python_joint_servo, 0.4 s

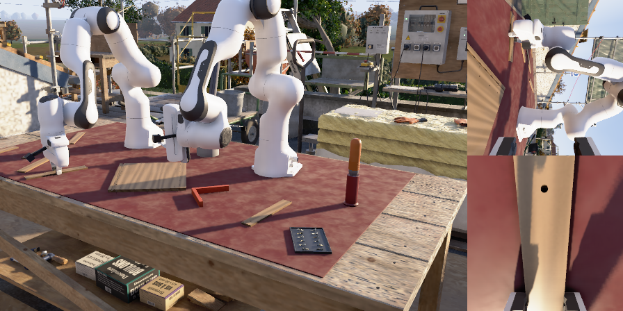R joints 1 29 2 136 -3 15 26, 549 -326 775, -1 0 -100, -33 -94 0, 33. L joints 22 9 -10 153 101 84 -72, 411 94 955, 1 -100 -7, 0 -7 100, 55. Camera 1626 1195 1341, -80 -52 -28, -55 84 1
right.servo_j([0.022, 0.502, 0.036, 2.378, -0.060, 0.266, 0.450])
right.gripper.move(0.033)
left.servo_j([0.384, 0.161, -0.179, 2.666, 1.758, 1.466, -1.256])
left.gripper.move(0.055)

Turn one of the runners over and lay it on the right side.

right.servo_j([0.022, 0.504, 0.036, 2.374, -0.059, 0.267, 0.449])
right.gripper.move(0.000)
left.servo_j([0.376, 0.222, -0.167, 2.656, 1.786, 1.549, -1.307])
